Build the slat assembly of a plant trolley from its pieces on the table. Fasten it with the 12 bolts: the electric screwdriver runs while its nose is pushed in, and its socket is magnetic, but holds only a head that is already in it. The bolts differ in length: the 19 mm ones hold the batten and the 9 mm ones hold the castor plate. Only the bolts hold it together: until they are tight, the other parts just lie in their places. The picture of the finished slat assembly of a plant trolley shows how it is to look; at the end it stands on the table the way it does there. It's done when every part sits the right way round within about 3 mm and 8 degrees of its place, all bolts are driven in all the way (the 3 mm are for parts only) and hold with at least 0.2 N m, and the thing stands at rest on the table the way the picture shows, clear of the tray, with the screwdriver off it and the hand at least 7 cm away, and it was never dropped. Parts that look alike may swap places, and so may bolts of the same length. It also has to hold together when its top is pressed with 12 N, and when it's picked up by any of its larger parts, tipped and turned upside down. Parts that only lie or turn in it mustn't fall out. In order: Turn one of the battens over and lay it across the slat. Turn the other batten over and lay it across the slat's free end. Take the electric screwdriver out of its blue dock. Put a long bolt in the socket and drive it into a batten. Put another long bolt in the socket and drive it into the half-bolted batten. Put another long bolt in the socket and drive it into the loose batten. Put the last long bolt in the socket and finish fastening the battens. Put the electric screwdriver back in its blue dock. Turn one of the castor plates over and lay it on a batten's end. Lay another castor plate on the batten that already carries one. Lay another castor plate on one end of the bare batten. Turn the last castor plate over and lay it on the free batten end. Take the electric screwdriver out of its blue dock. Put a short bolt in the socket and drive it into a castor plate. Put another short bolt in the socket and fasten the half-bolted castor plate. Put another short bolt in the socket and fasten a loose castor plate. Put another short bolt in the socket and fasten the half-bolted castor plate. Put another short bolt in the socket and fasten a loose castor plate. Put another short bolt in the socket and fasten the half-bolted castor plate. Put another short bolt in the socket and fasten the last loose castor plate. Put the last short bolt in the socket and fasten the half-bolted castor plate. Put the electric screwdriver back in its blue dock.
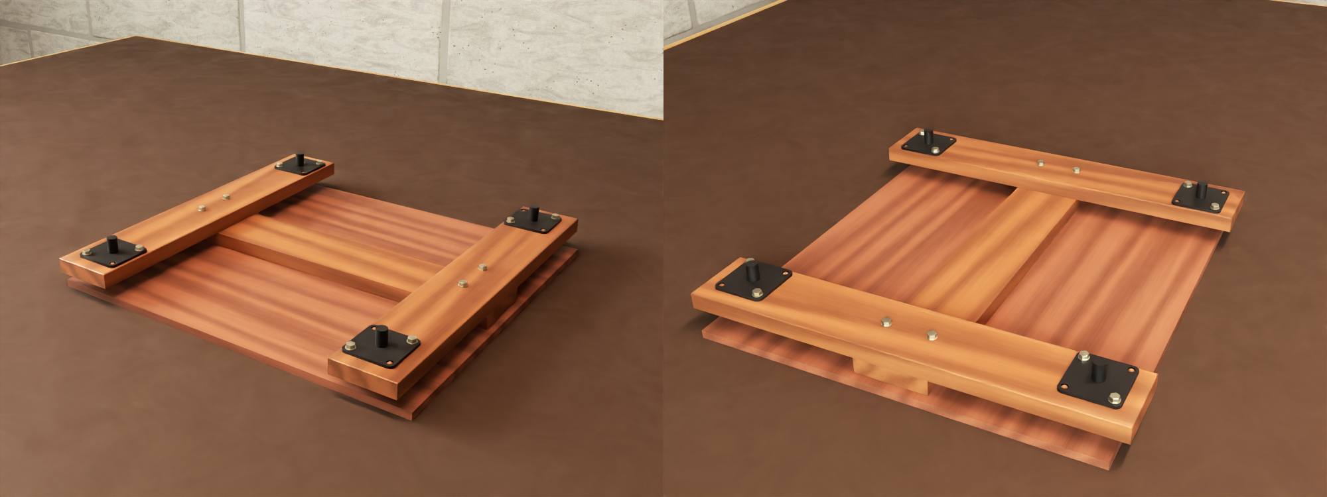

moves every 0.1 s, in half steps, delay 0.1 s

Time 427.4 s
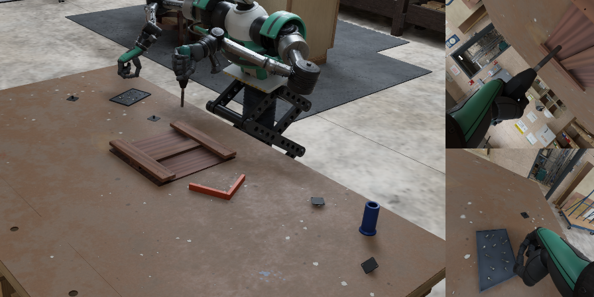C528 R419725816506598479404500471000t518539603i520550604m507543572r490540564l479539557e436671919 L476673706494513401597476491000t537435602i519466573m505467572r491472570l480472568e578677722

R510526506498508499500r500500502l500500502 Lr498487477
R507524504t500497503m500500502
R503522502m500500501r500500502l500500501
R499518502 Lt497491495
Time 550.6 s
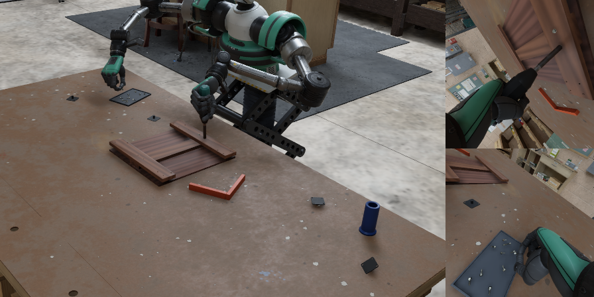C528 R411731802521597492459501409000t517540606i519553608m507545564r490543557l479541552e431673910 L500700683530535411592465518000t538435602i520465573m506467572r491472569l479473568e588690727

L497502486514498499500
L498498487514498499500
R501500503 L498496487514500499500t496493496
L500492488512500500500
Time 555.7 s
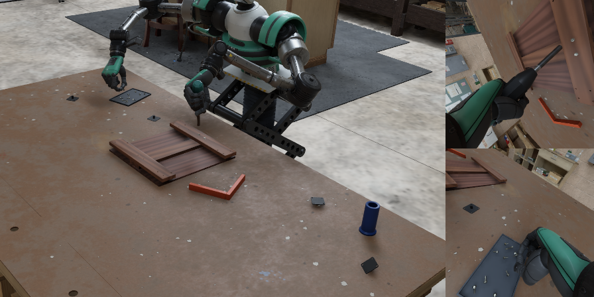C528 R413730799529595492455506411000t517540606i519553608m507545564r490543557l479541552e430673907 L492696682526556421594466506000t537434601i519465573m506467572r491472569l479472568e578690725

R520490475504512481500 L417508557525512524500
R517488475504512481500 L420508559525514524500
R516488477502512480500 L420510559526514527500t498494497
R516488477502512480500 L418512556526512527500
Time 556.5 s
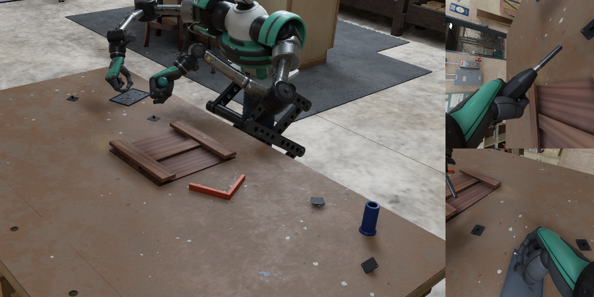C528 R421726788553584490445526421000t517540606i519553608m507545564r490543557l479541552e426673896 L455702706488583445598502483000t537435602i520465573m506467572r491472569l479472568e558700730

R516488477502512480500 L433504541520510521500e466512514
R515490474503514479500 L451502531515508514500i502492481l498489479
R515490474505512480500 L474498517508506510500t497493496
R517492475504512481500 L490496508m500491483
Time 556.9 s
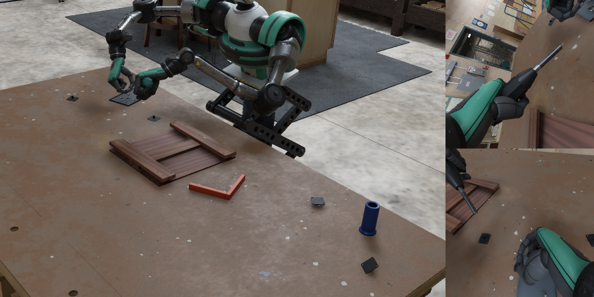C528 R425723783564576486442536427000t517540606i519553608m507545564r490543557l479541552e425674891 L440704715473587458596519477000t537435602i520465573m506467572r491472569l479473568e550704734

R517490475502512480500 Ll499489479
R515492474502514480500 L502496501502500501500
R515492474502512480500
R516492477504512481500
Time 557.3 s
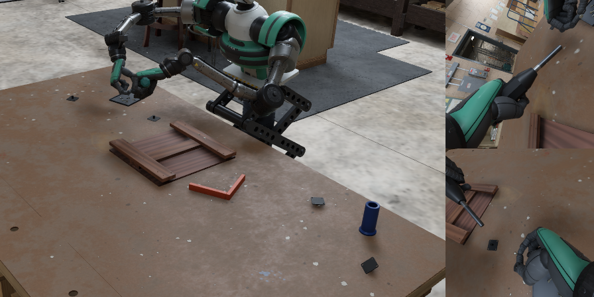C528 R429721777573566482442546433000t517540606i519553608m507545564r490543557l479541552e425675886 L439704716470586459595522476000t537435602i520465573m506467572r491472569l479473568e550704734

R516492477505512480500 L502496501501500498500
R514492476502514480500 L503496502
R517490475502512480500e498498480
R516490477504512481500
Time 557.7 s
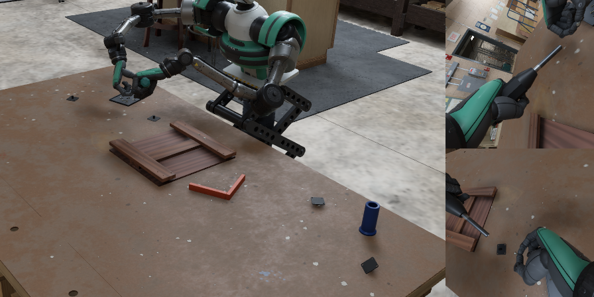C528 R432719772580556477444556440000t517540606i519553608m507545564r490543557l479541552e425676882 L439704716471586459595521476000t537435602i520465573m506467572r491472569l479473568e550704734

R516490477504512481500
R518492478502512480500 Lt496494497
R518490478503510483500
R518488478503508488500t499502499
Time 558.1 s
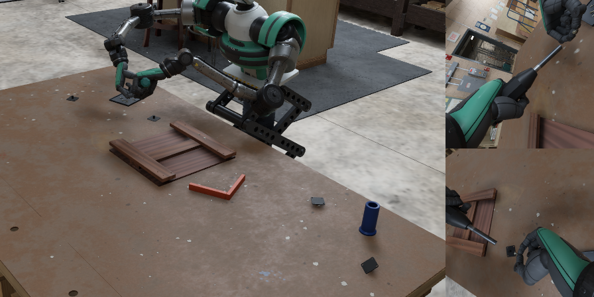C528 R436717766585545471447566446000t517540606i519553608m507545564r490543557l479541552e424676878 L439704716471587459595521476000t537435602i520465573m506467572r491472569l479473568e550704734

R515484472501506494500
R511482467499502497500
R507484474
Lm499491482l499489479
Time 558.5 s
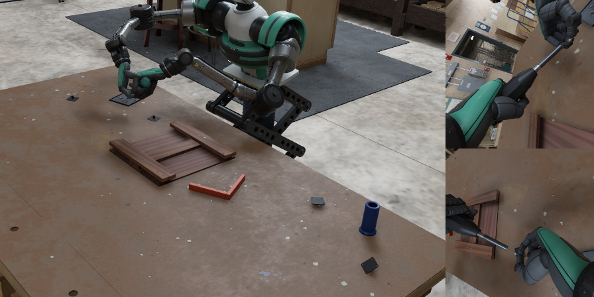C528 R438714760586540468449570449000t517540606i519553608m507545564r490543557l479541552e425676873 L439704716471586459595521476000t537435602i520465573m506467572r491472569l479473568e550704734

Lt497493496
hold
hold
hold
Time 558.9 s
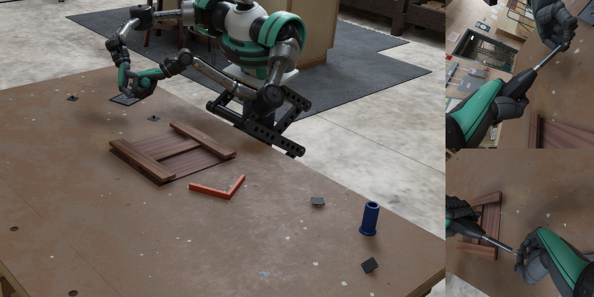C528 R439714759586540468449570449000t517540606i519553608m507545564r490543557l479541552e425676872 L439704716471587459595521476000t537435602i520465573m505467572r491472569l479473568e550704734

hold
Li502492480
hold
Ll500488478
R500498500
Lm500491483
R502496501
Rt501502499
R502498501
R500500500 Ll499489479
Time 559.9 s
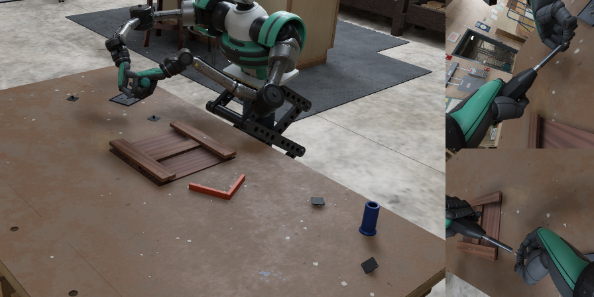C528 R439713759586540468449570449000t517540606i519552608m507545564r490543557l479541552e425676872 L439704716471586459595521476000t537435602i520465573m505467572r491472569l480472568e550704734

Lr498487478
hold
Ll499489479
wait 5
Lm500491482l498489479
hold
Lt497493495
hold
Ll499489479
R501496503 Lr499487479
R500494504499504506500
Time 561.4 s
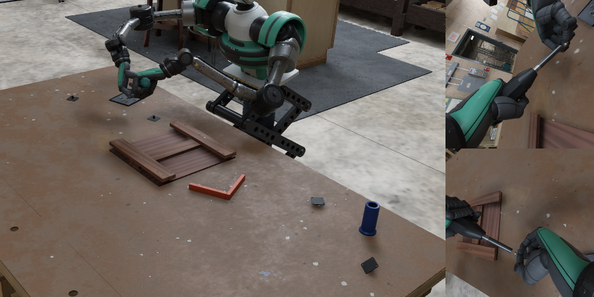C528 R439714759586540468449570449000t517540606i519552608m507545564r490543557l479541552e425676872 L439704716471587459595521476000t537434601i520465573m505467572r491472569l479473568e550704734

R497490505496508514500 Lt497494497
R500492504497510517500
R502496501497510517500
R504498500497510517500e499480513
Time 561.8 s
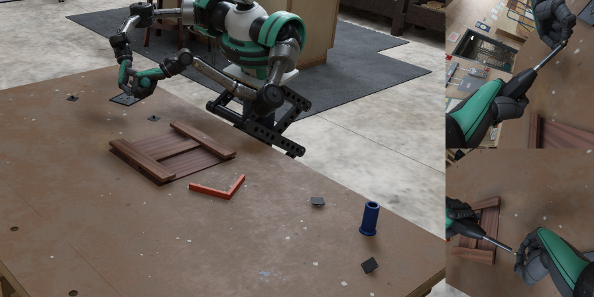C528 R438713759580547463440563451000t517540606i519552608m507545564r490543557l479541552e424674875 L439704716471586459595521476000t537435601i520465573m505467572r491472569l479473568e550704734

R502500501497510517500 Li501492480
R501498503497510517500
R502500504497510517500
R503496502497510517500 Ll499489479
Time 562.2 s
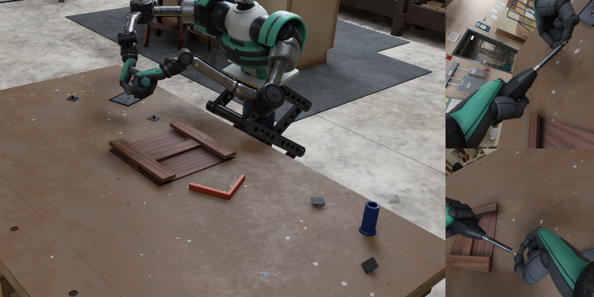C528 R438713759571555456430555454000t517540606i519552608m507545564r490543557l479541552e424670877 L439704716471586459595521476000t537435602i519465573m505467572r491472569l479473568e550704734

R502498501498508515500
R502498501
R502498501
Lt497494497l500488478
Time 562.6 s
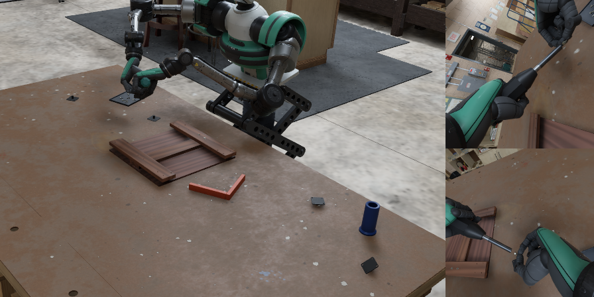C528 R438713759564560452424548457000t517540606i519552608m507545564r490543557l479541552e424668879 L439704716471587459595521476000t537435602i519465573m505467572r491472569l479473568e550704734

Lr498487479
hold
hold
Li502492481
Ll499489479
hold
hold
hold
Ll499489479
hold
Lt497494496
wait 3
Ri501496497
Lr499487479
hold
Li502492480
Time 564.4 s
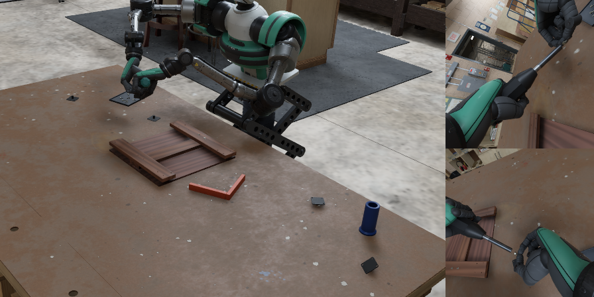C528 R438713759565560453424548457000t517539606i519552607m507545564r490543557l479541552e424668878 L439704716471586459595521476000t537435601i519465573m505467572r491472569l479472568e550704734

Rt500503499
Ll498489479
hold
R501498498499502502500
R499498495500504504500 Ll499489479
R500496493499504506500
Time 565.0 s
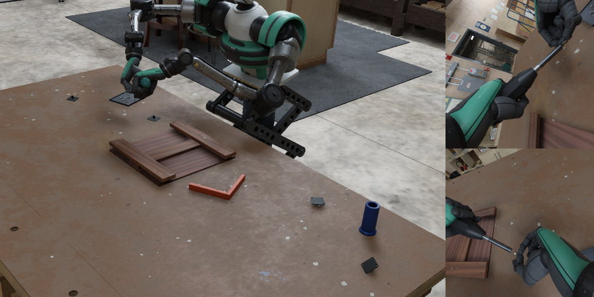C528 R438713759564560452424548457000t517540606i519552607m507545564r490543557l479541552e424668878 L439704716471586459595521476000t537435601i520465573m505467572r491472569l479473568e550704734

R501496494498504508500 Lt497495497
R502496497
hold
hold
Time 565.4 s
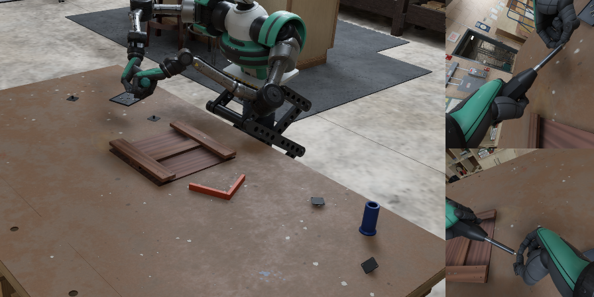C528 R438713757560562450420544458000t517540606i519552607m507545564r490543557l479541552e424668877 L439704716471586459595521476000t537435601i520465573m505467572r491472569l479473568e550704734

R502498501
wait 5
Lt497494497
R501496498 Ll499489478
R502494497
R502494497501498498500
R503496499501496494500
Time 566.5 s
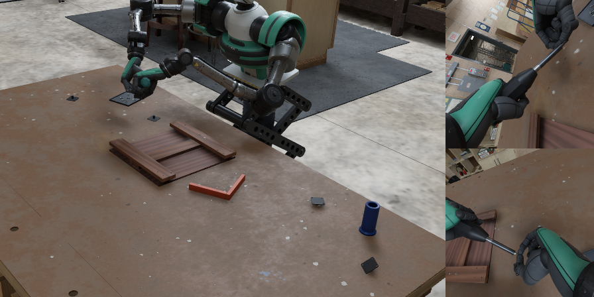C528 R438712757560562450420544459000t517540606i519552607m507545564r490543557l479541552e424667877 L439704716471587459595521476000t537435602i520465573m505467572r491472569l479473568e550704734

R503498499500500500500
R502498501498508511500e500488500 Ll500488478
R502498501497508510500
R502498501497506501500
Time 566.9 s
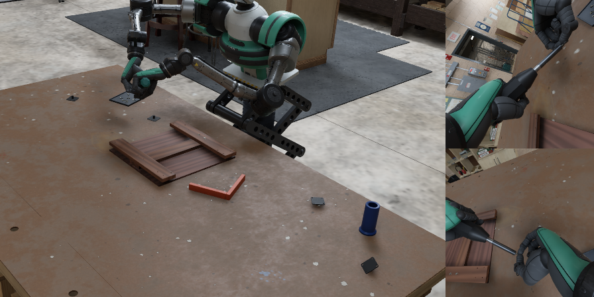C528 R438712756560562450420544459000t517540606i519552607m507545564r490543557l479541552e424667877 L439704716471587460595521476000t537435602i520465573m505467572r491472569l479473568e550704734

R501500503
R500500504499500497500
R500502504
R500502504 Ll499489479
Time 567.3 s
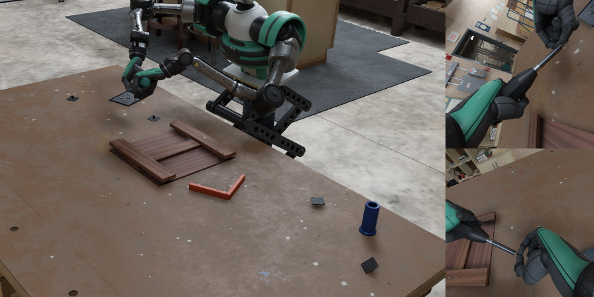C528 R438712757558562447418543461000t517540606i519552607m507545564r490543557l479541552e424667877 L439704716471587460595521476000t537435602i520465573m506467572r491472569l480472568e550704734

R499504506
R498504508 Lr498487479
R499504509 Ll499489479
R501502510
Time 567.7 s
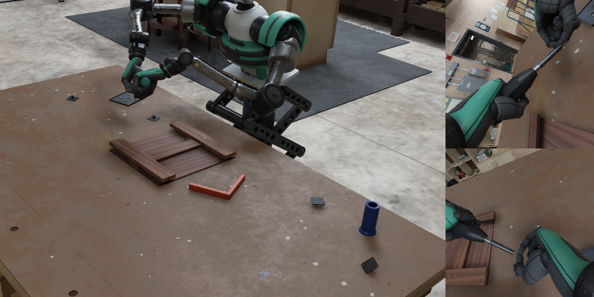C528 R438713757558562447419543461000t517539606i519552608m507545564r490543557l479541552e424667878 L439704716471586459595521476000t537435602i520465573m506467572r491472569l479472568e550704734

hold
hold
hold
Ri501497498
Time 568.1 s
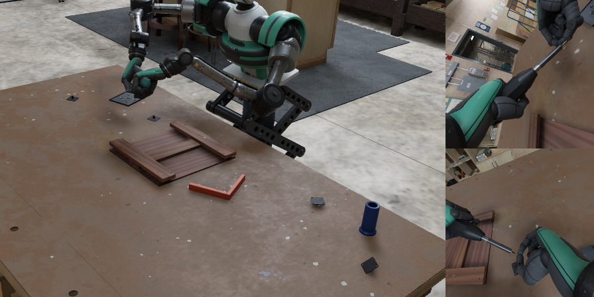C528 R438713759558562447419543461000t517540606i519552607m507545564r490543557l479541552e424667879 L439704716471586459595521476000t537435602i520465573m505467572r491472569l479472568e550704734

Lm500491483
Ll498489479
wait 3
Ll499489479
hold
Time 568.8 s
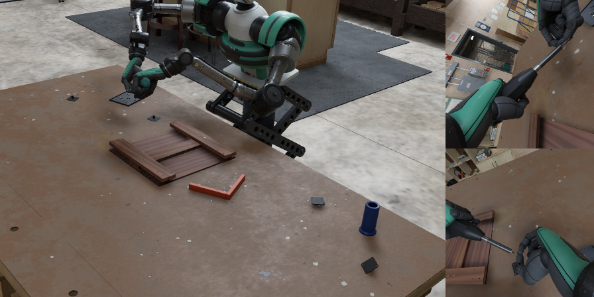C528 R438713759558562447419543461000t517540606i520552607m507545564r490543557l479541552e424667879 L439704716471587460595521476000t537435602i520465573m506467572r491472569l479473568e550704734

Lt497493496
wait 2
Rt501503498
hold
Ri500497499
Lr499487479
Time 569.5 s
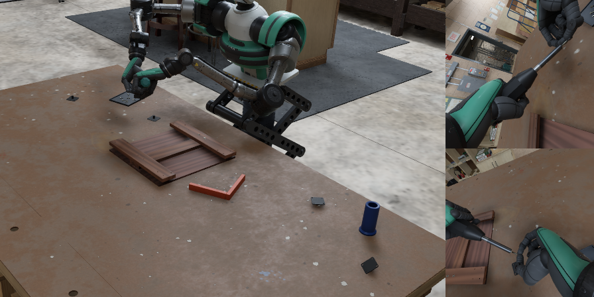C528 R438713759558562447419543461000t517540606i520552607m507545564r490543557l479541552e424667879 L439704716471587460595521476000t537435602i520465573m506467572r491472569l479473568e550704734

hold
Li502492481l500489478
hold
Rt502504498
hold
hold
hold
Rt501504498
Ll499489479
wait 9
Lm499491482
hold
Ll499489479
hold
hold
Lm500491482
hold
hold
hold
hold
Li502492480
hold
hold
hold
hold
Lr498487479
hold
Ll498489479
hold
hold
Ll499489479
hold
hold
hold
hold
Lm500491482
R501502503t501503499i500498499 L501494498
R498510515t500501500i500499500 L505488484498500499500
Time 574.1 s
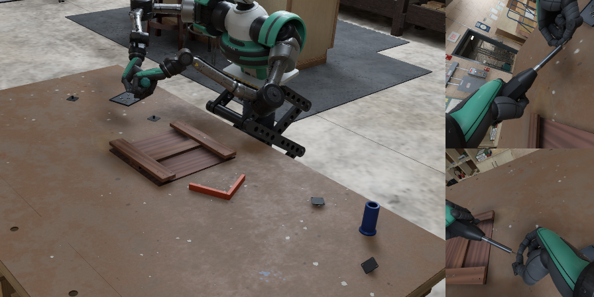C528 R438713759558562447419543461000t517540606i520552608m507545564r490543557l479541552e424667879 L439704716471587460595521476000t537435602i520465573m505467572r491472569l479473568e550704734

R492514528502498501500t500499500i500501500 L507480465496500500500
R485512533498486508500t500495500i500506500m500499503r500500502l500500502 L510474445483500497500
R481512528495470516500t500497500i499506500m500499506r500498503l501498503 L511470432471500494500l499489478
R474512528495460520500t500498500m500499507r500499503l501497503 L511470420462500493500
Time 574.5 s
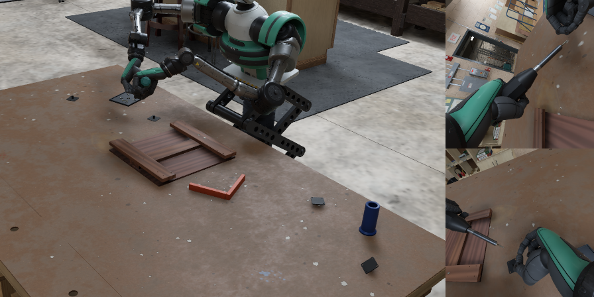C528 R436715762558563448419542459000t518539606i519552608m507544564r490543557l479541552e424668884 L440702711471585457595520475000t537435602i520465573m505467572r491472569l479473568e550702732

R469512528495454525500m500500506r500497504l500498503e502504520 L509472415459502494500
R468510530493452526500m500500502 L507472415457502493500r499487479
R468510530493452526500m499500502r500499503l500500502 L507472418457502493500l500488478
R468510530493450526500l501500502 L507470418457500493500
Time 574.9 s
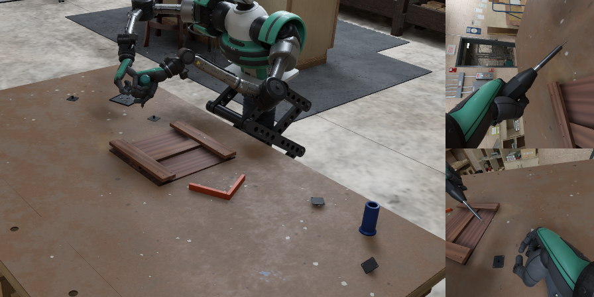C528 R430719769561572466431526432000t518537606i518558608m507543572r490539563l478538557e425670888 L442696690475569432595506471000t537435602i520465573m505467572r491472569l479473568e551696729

R470512531493450526500m500500502r500500502 L510470417456500492500
R471514529493450526500r500501502 L509472415456502492500
R471514529493452526500l500501501 L509474415457502493500
R472512527493452526500 L511472416457502493500
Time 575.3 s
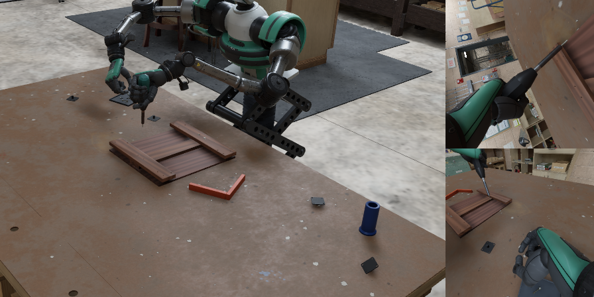C528 R424722775557580481452513413000t518536606i518558608m506543574r490539565l479538559e425674889 L444690674478548415595492471000t537435602i520465573m505467572r491472569l480472568e551692728

R474512528493450526500 L513476419459502494500t497494497l499489479
R475514529495450525500e498504487 L512484430465502496500
R475514529495452525500 L508498444474502496500
R473514530493452526500 L504514470l499489479
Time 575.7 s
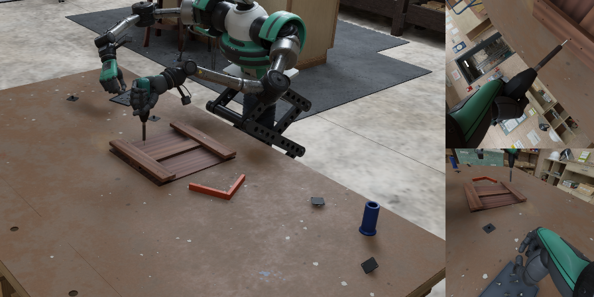C528 R417726783543590497489502401000t518536606i518558608m507543574r490540566l479539559e425676887 L446684654479519404594477475000t537435602i520465573m505467572r491472569l479472568e552689727

R475514529495454525500 L501520491496500500500
R480518525496464519500 L501514503
R489524519497476512500 L501504503
R493528512498488508500
